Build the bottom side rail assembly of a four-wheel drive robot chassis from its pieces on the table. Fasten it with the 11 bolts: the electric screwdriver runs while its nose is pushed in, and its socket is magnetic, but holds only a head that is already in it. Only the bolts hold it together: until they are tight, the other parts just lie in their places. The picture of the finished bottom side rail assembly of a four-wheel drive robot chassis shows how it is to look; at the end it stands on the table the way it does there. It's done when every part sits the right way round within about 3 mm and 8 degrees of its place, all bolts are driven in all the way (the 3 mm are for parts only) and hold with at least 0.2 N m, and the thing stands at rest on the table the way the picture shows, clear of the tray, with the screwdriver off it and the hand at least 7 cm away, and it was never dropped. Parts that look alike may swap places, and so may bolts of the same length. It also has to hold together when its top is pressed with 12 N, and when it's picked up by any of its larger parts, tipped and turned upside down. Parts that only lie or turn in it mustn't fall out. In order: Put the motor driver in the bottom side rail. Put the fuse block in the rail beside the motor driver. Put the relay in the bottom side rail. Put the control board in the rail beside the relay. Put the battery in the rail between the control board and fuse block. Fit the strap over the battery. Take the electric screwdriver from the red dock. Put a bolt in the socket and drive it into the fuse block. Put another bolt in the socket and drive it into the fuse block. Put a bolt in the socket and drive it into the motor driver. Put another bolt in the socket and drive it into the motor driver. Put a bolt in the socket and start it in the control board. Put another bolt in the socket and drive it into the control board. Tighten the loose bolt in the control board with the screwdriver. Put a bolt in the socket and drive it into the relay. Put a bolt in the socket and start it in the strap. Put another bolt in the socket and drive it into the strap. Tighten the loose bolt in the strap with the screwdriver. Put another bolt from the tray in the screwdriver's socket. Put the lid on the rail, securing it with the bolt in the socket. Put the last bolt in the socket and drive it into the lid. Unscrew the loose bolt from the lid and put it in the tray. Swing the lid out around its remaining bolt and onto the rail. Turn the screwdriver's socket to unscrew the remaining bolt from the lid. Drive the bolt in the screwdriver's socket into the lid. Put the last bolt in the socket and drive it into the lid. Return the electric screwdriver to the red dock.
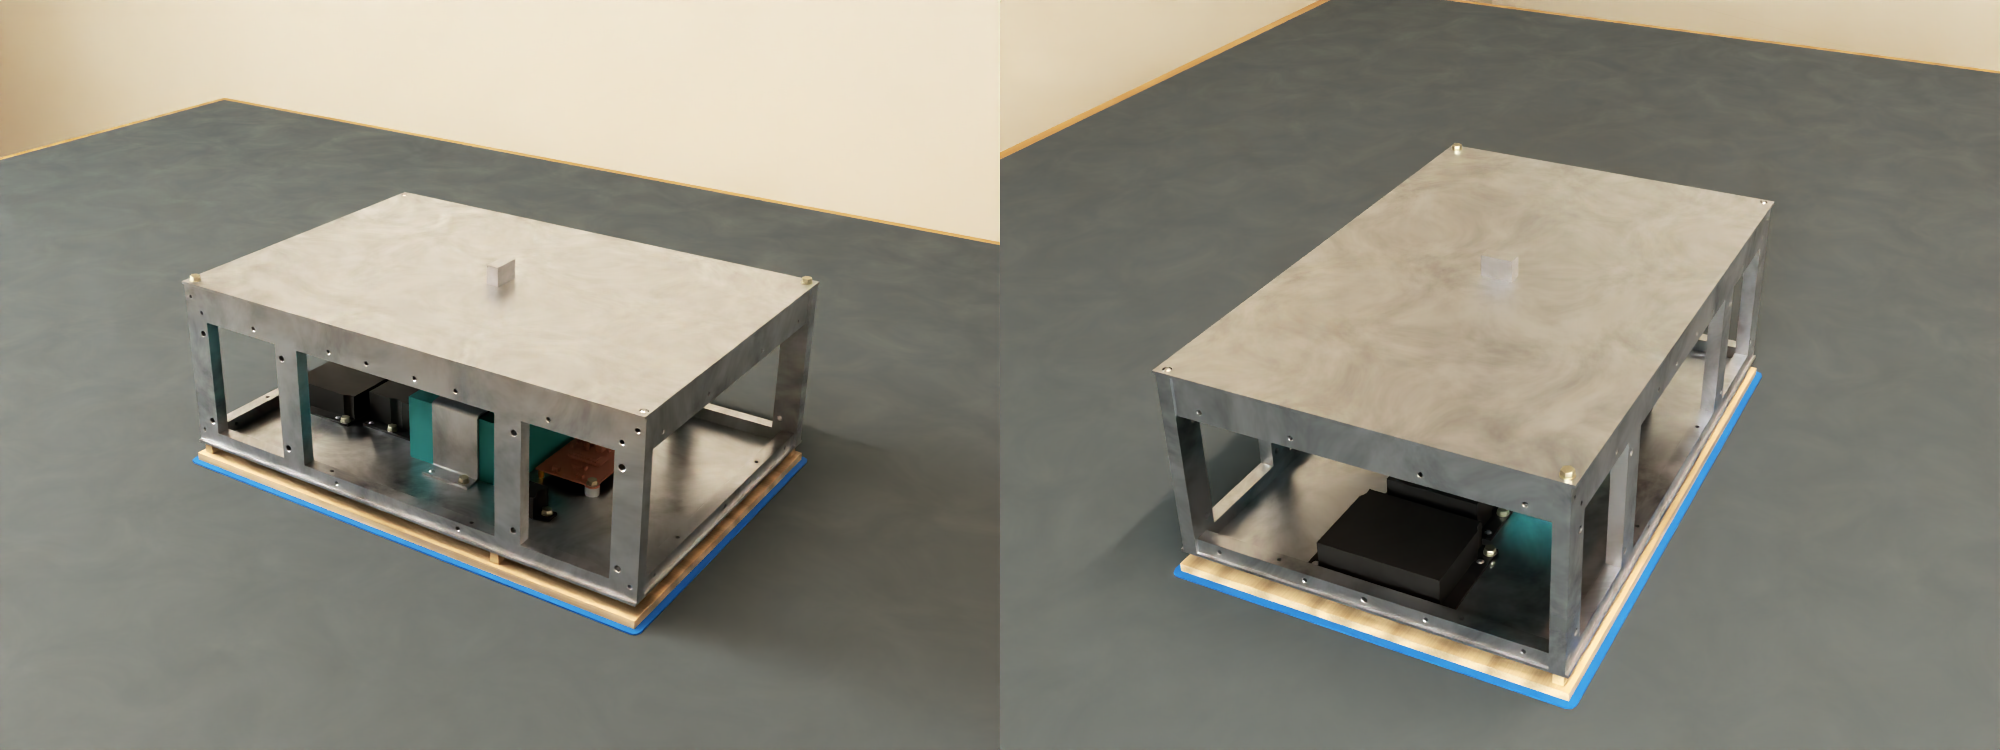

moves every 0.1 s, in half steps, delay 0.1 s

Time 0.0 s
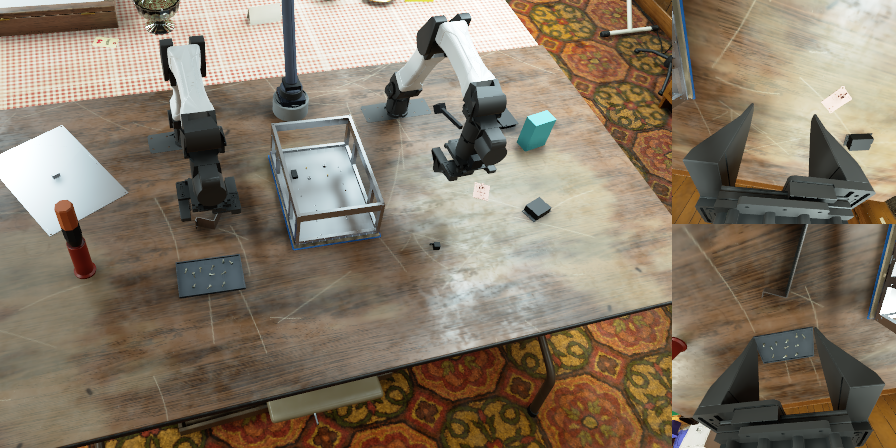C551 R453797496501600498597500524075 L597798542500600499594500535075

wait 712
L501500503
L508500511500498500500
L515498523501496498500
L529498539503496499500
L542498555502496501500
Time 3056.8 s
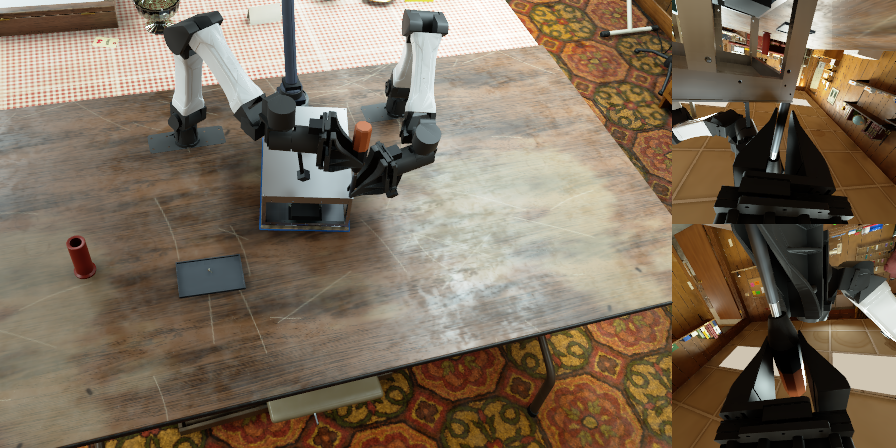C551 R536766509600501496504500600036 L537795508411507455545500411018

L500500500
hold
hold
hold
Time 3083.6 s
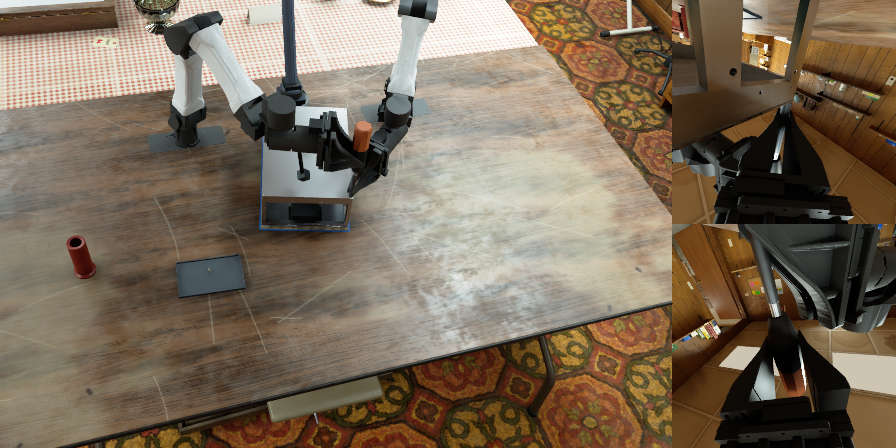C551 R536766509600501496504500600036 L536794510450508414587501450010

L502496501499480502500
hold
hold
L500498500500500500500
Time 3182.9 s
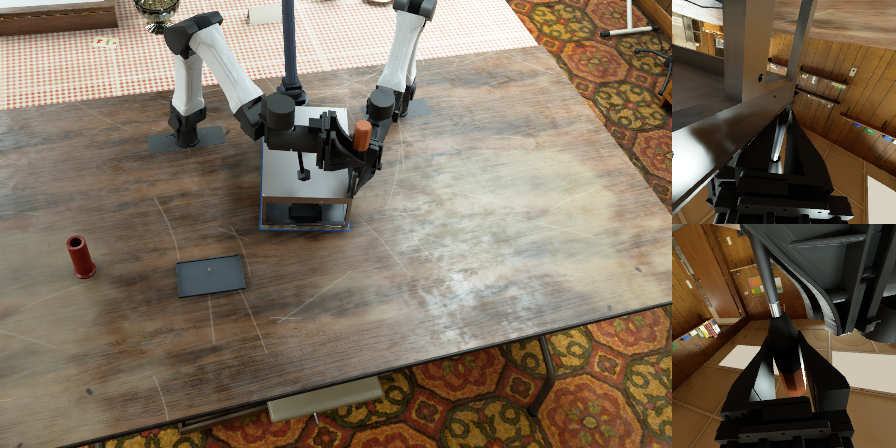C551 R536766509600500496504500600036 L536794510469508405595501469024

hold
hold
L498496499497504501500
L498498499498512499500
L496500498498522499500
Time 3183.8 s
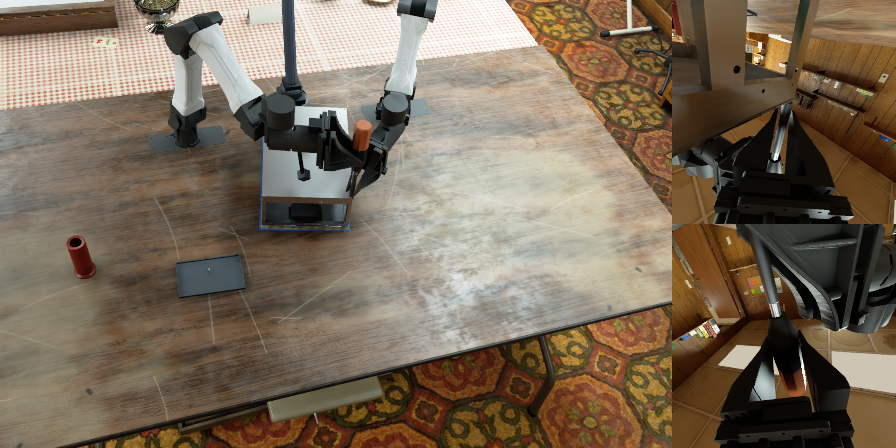C551 R536766509600500496504500600036 L537794509448508415586501448018

L498504499499540497500
L498504499499540497500
L498506499501540498500
L497506501502540496500
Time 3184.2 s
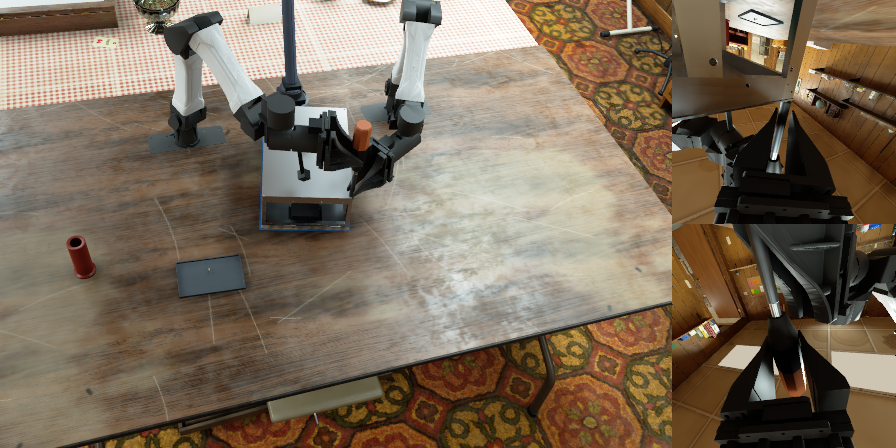C551 R536766509600500496504500600036 L537794509428507431569500428018

L497506501502540496500
L497504501499534497500
L499504502501528498500
L499502502501518498500
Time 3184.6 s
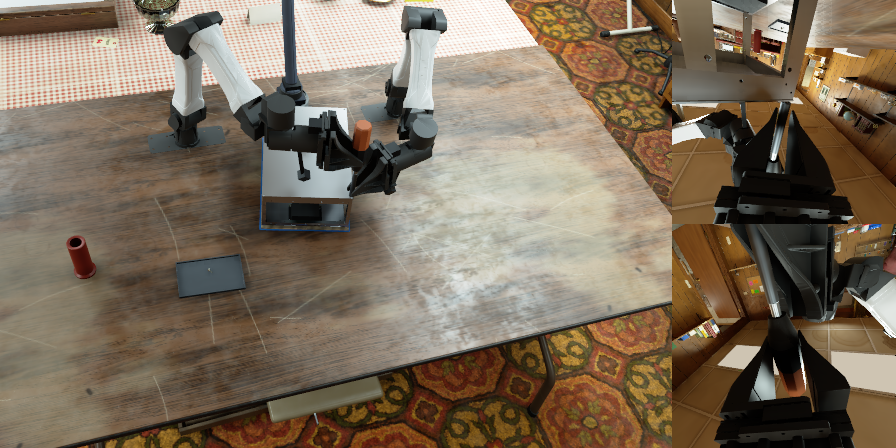C551 R536766509600500496504501600036 L537794509414508450550500413018

hold
hold
L503502499500500500483
hold
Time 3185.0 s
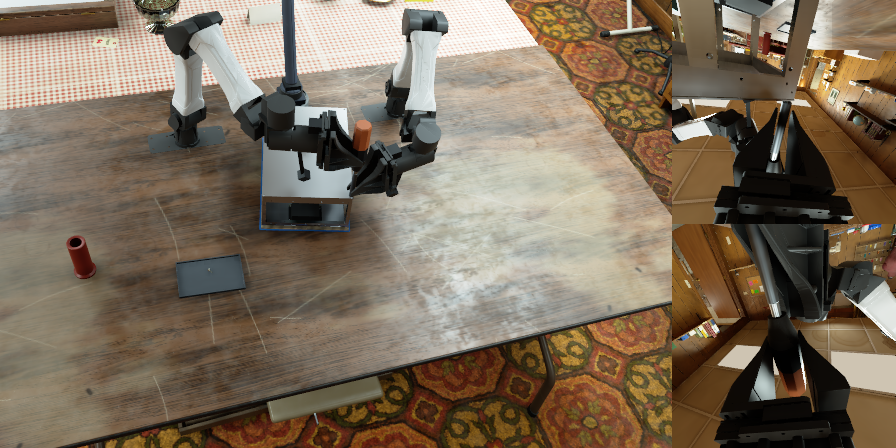C551 R537766509600500496504501600036 L536794509411508455545500411018

hold
L501500498
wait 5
L501502498500496500500
L501500498500488500500
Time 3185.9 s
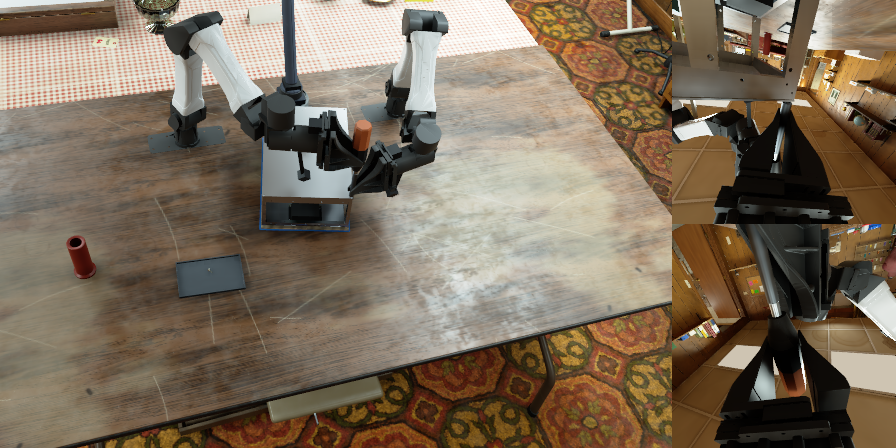C551 R537766509600500496504501600036 L536794509411508456545500410011

L504500497501476503500
L505500498501466503500
L505498498501462503500
L506498496501460503500
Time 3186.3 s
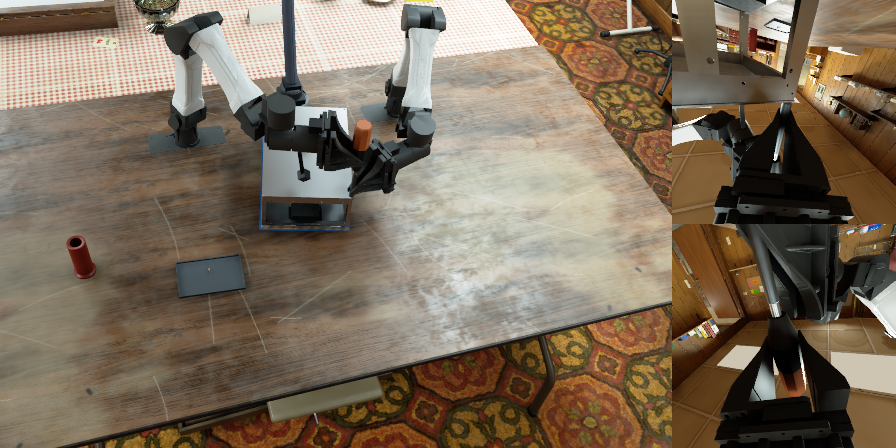C551 R537766509600500496504501600036 L537794509419507442558500418010

L505498498503458504500
L505498498503458504500
L504498500503458504500
L504498500501458503500
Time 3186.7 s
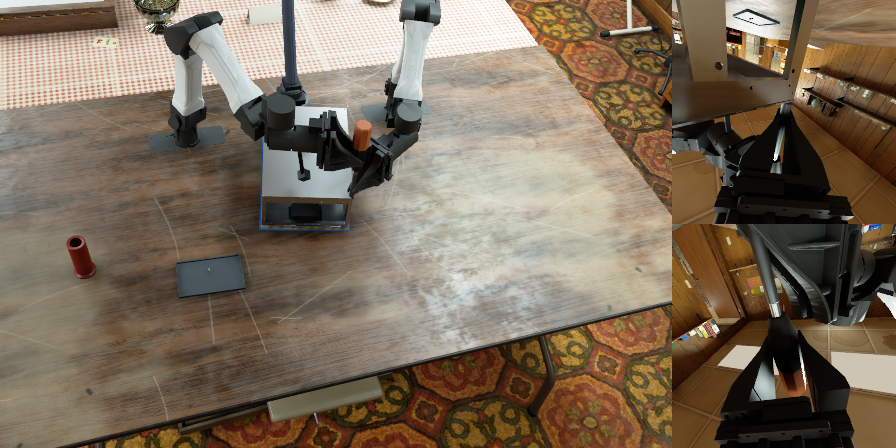C551 R537766509600500496504501600036 L537794509436508424577500436010

L504498500501458503500
L504496500501458503500
L504494502501464503500
L502494501501470503500
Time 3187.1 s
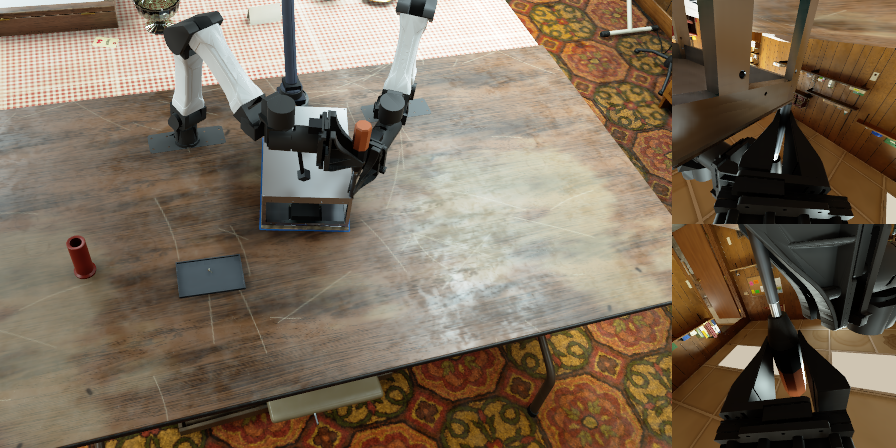C551 R536766509600500496504500600036 L537794510459508409591501459010

L499496502501482503500
hold
hold
hold
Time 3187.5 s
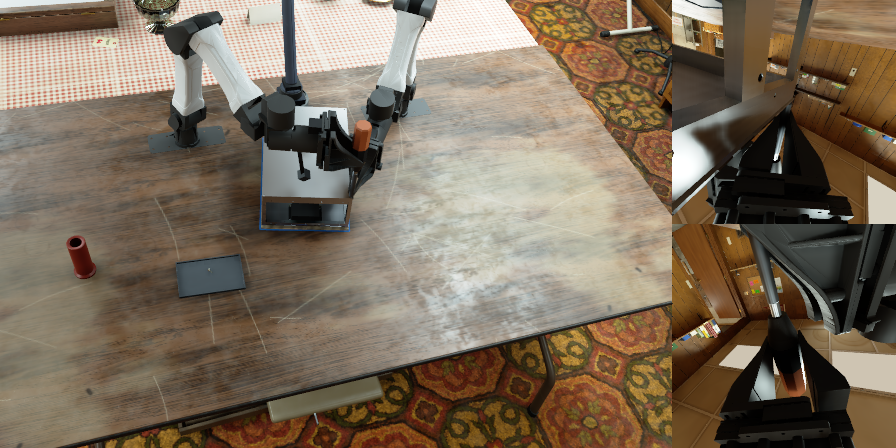C551 R537766509600500496504500600036 L537794510469508405595501469010

hold
hold
hold
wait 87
L500496500499500502514
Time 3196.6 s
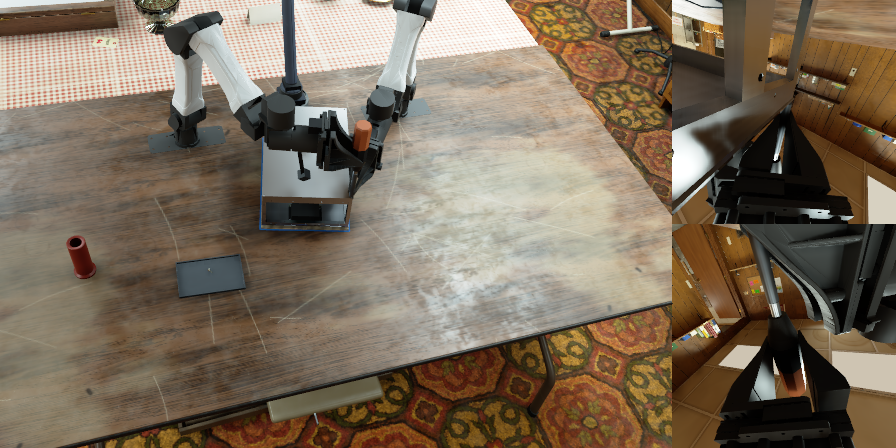C551 R537766509600500496504500600036 L537794510469508405595501469010

L500496500499500502512
hold
hold
hold
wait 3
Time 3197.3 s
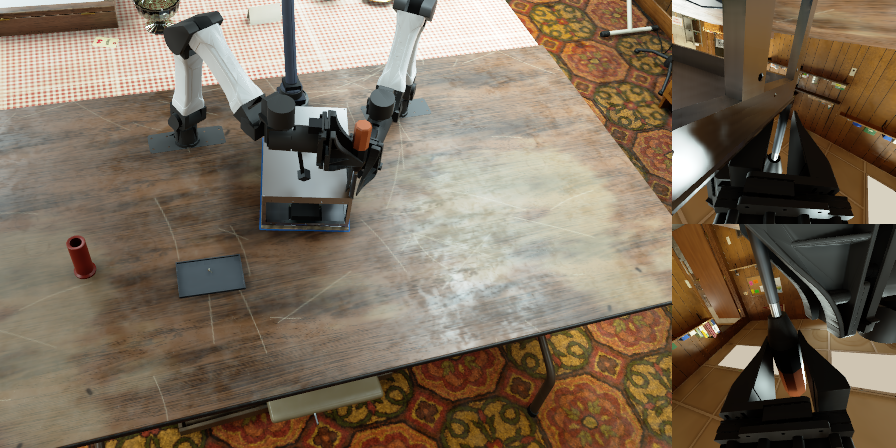C551 R537766509600500496504501600036 L537794510469508405595501469022

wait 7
R503464495
R503462495
R503462495484502487500
R503460495
R503458495482500487500
R503458495
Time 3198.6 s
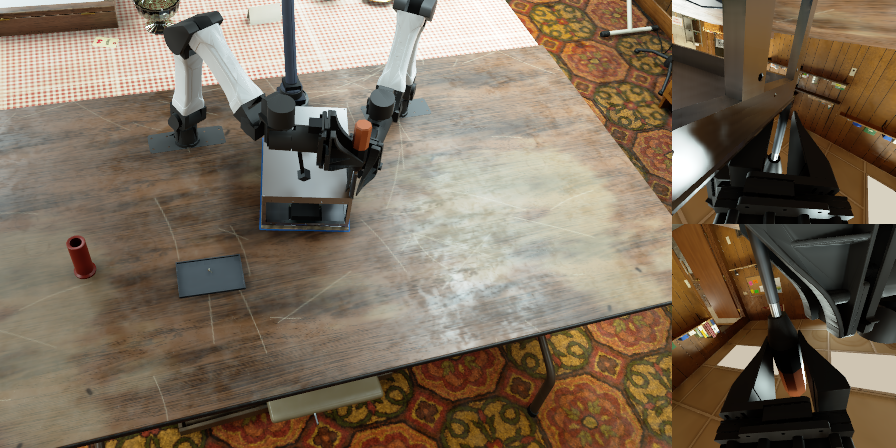C551 R537766509600500496504501600036 L537794510469508405595501469022

hold
R503458495
R503458495483502485500
hold
hold
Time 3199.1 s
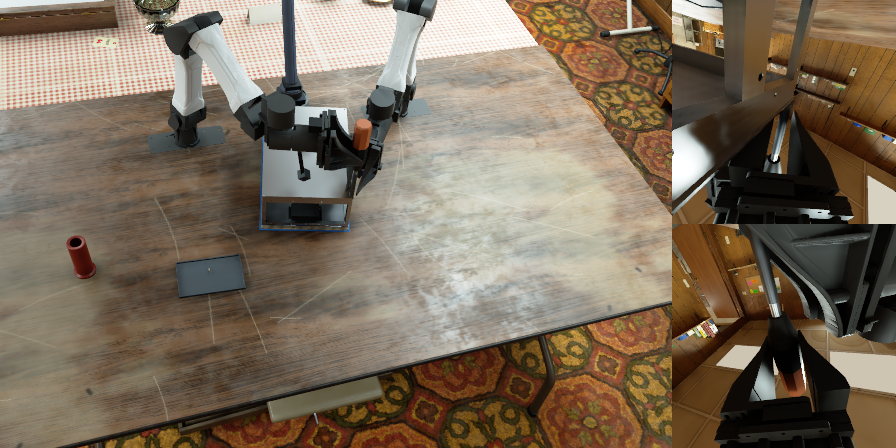C551 R537765509600499497503501600036 L537794510469508405595501469022

hold
hold
hold
hold
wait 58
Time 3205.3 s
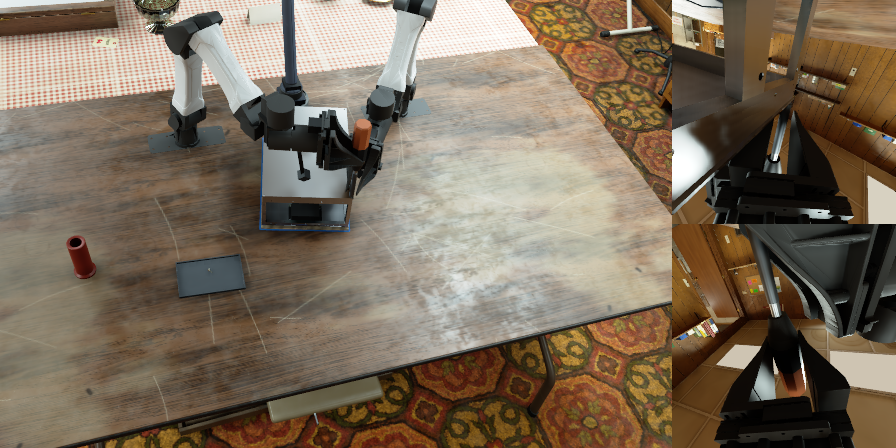C551 R536765509600499497503501600036 L537794510469508405595501469022

hold
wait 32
R504456493482502487500
hold
R504454493480502486500
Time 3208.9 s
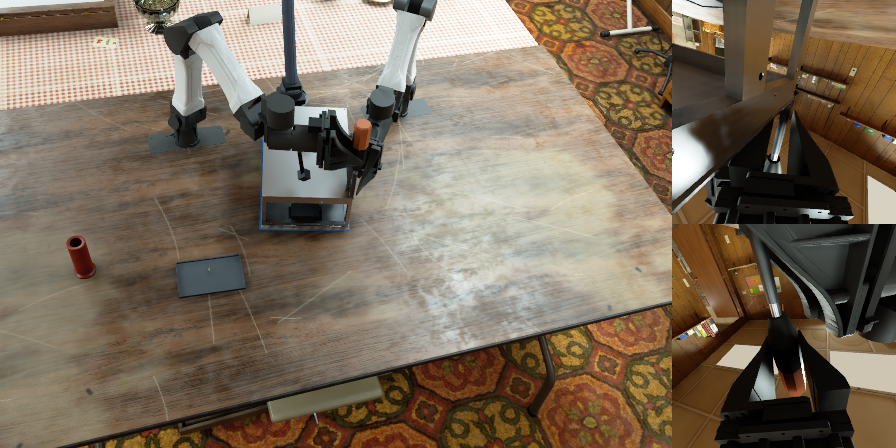C551 R536765509600499497503501600036 L537794510469508405595501469022

R504452493
R505452491481502484500
R505452491479502483500
R505448491
R505446491478502482500
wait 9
R504446493
R504444493476502481500
R504442493
R505440491
R504440493477502479500
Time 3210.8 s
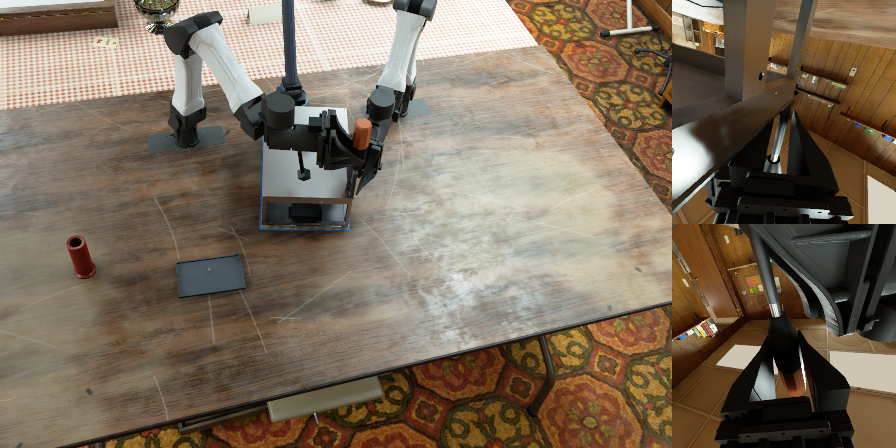C551 R537765509600499497503502600036 L537794510469508405595501469022

R503444495479502480500
R503452495481502484500
hold
hold
R502456496483502485500
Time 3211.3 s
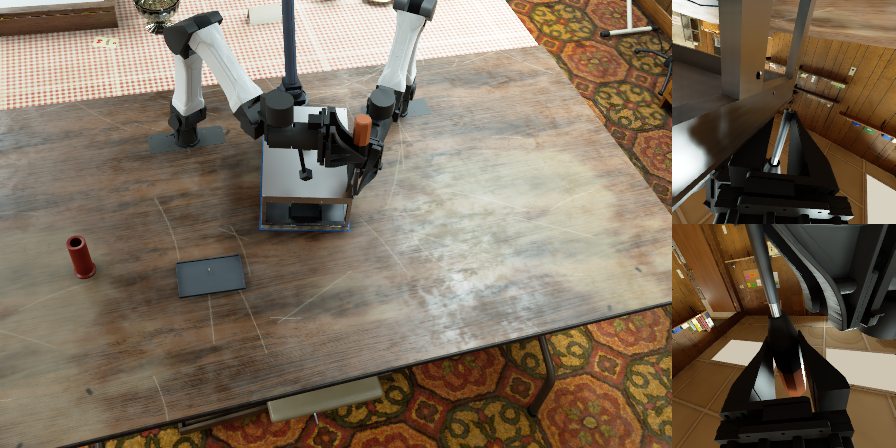C551 R537762509600496497503505600036 L537794510469508405595501469023

hold
hold
hold
hold
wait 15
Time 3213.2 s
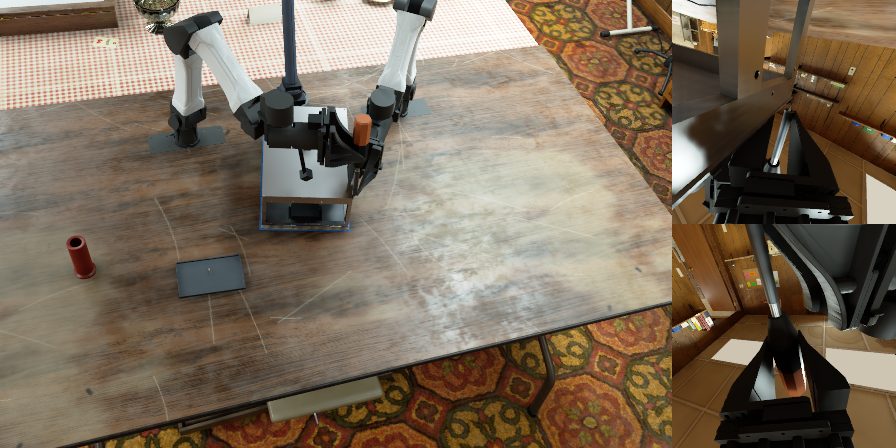C551 R537762509600495497503505600036 L537794510470508405595501470023

hold
hold
hold
hold
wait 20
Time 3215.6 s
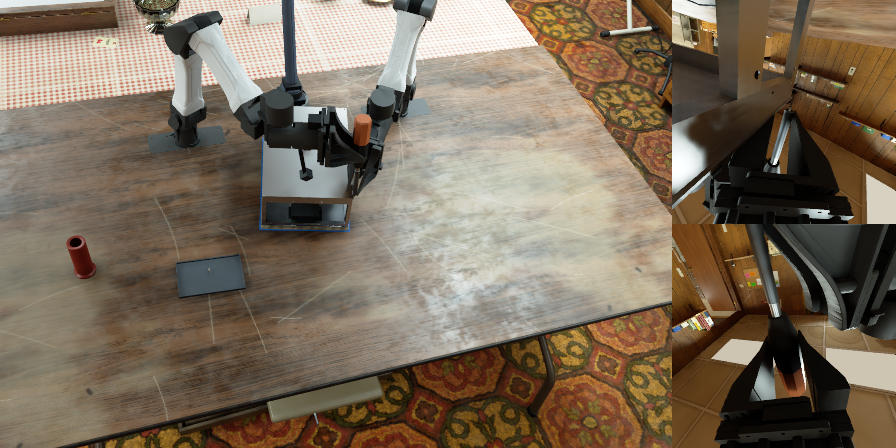C551 R537762509600495497503505600036 L537794510470508405595501470023

hold
hold
hold
hold
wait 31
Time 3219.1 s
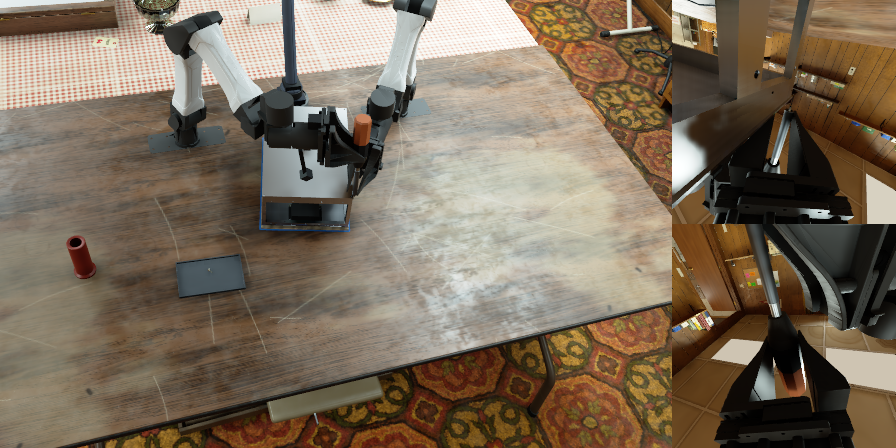C551 R537762509600495497503505600036 L537794510470508405595501470023

hold
hold
hold
hold
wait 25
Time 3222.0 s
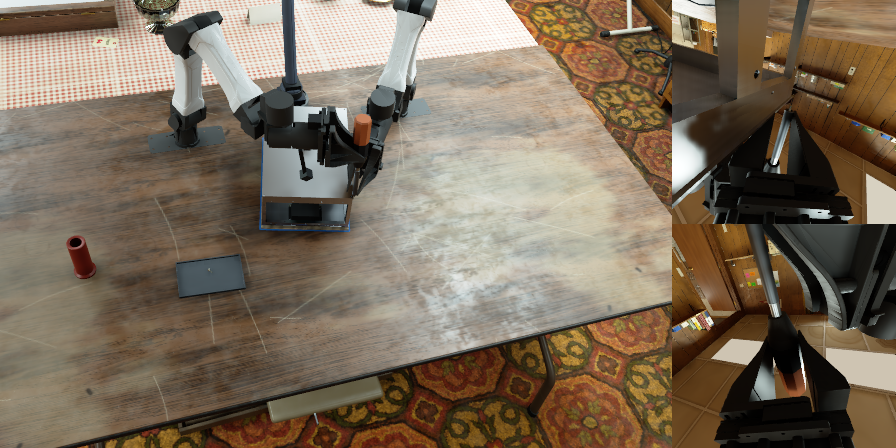C551 R537762509600495497503505600036 L537794510470508405595501470023

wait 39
L496498500500500500514
hold
R502458496
hold
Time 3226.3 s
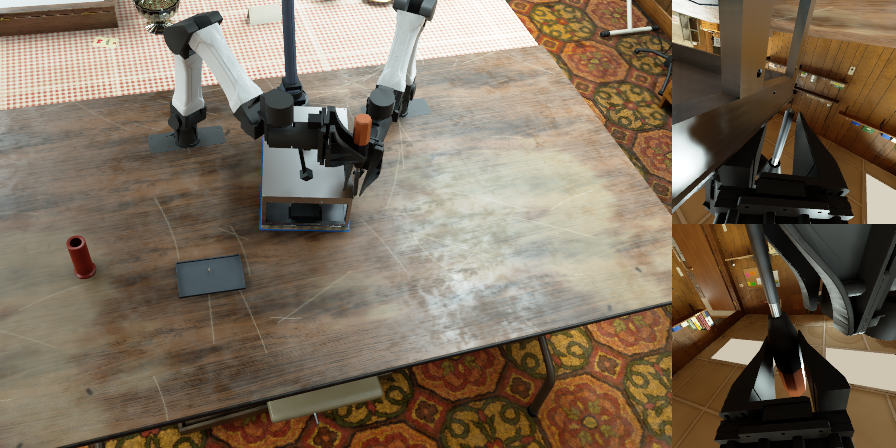C551 R537762509600495497503506600036 L537793510470508405595501470037

L499500502500504500500
L502500505500510500500
L502500510500516500500
L506500514500520500500
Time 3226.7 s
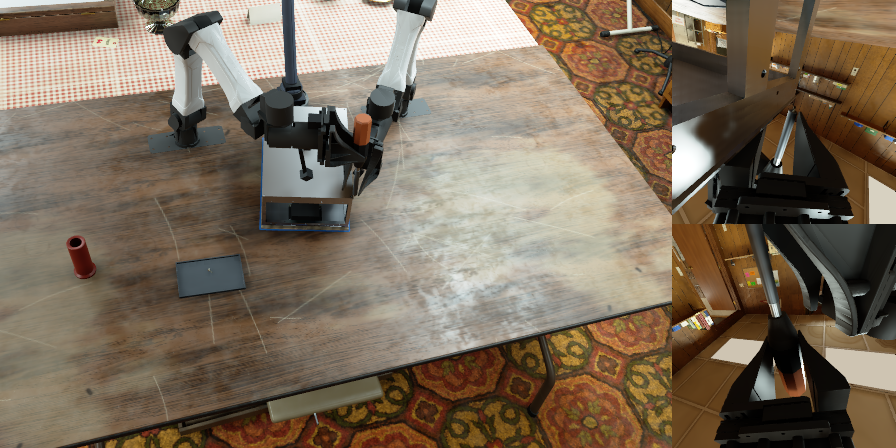C551 R537762509600495497503506600036 L536793510467508406594501467037

L510500521499524497500
L514498525499526497500
L520498528499526497500
L523496530499526497500
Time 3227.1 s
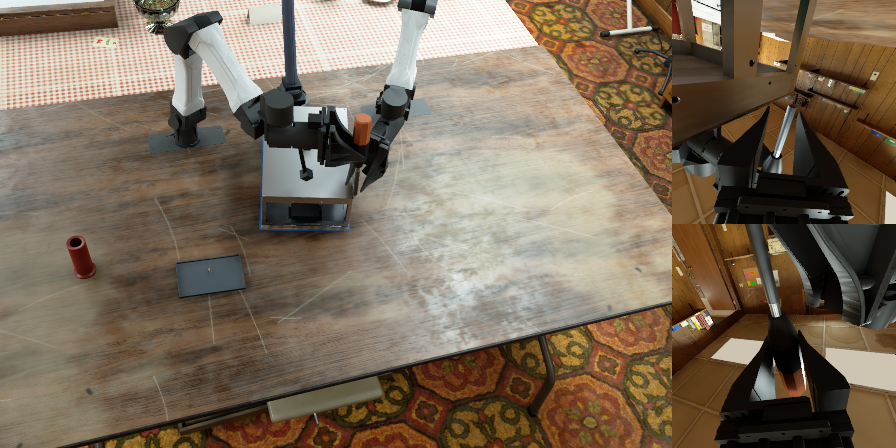C551 R537762509600495497503506600036 L538793513454508412589501454037

L528494530501524498500
L529492531501520498500
L527492527501514498500
L517494515501508498500
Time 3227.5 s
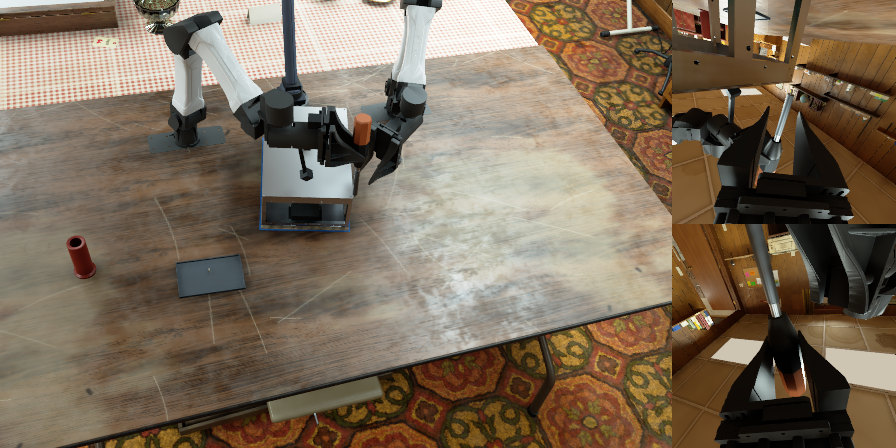C551 R537762509600495497503506600036 L544791519441507420581501441037

L508498506
hold
hold
hold
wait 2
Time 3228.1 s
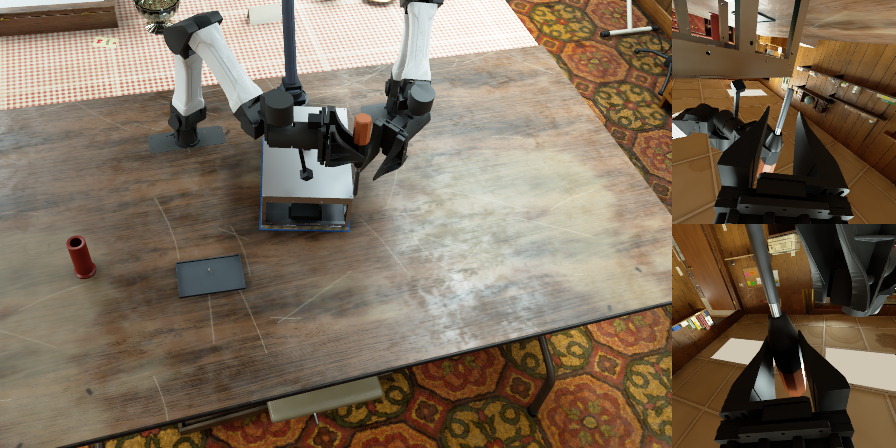C551 R537762509600495497503506600036 L546790521438508422578501438037

hold
hold
hold
hold
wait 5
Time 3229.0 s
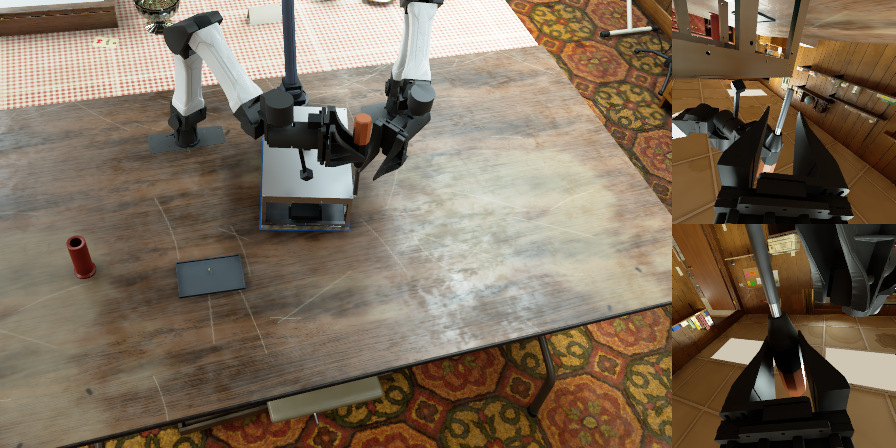C551 R537762509600495497503506600036 L546790521438508422578501438037

hold
hold
hold
hold
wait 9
